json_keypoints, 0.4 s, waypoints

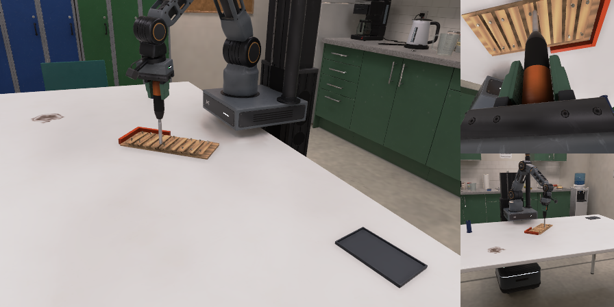R 442 171 192, -10 -11 -99, 73 -68 0, 33. Base. Camera 726 1208 469, -42 -81 -41, -89 45 3
{"arm": {"points": [454.4, 184.4, 310.8, 422.6, 189.3, 192.2, 461.4, 153.0, 192.2]}, "base": [0.0, 0.0, 0.000]}

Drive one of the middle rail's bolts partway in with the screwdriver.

{"arm": {"points": [451.5, 185.8, 310.3, 431.8, 179.4, 191.7, 446.5, 165.7, 191.7]}}
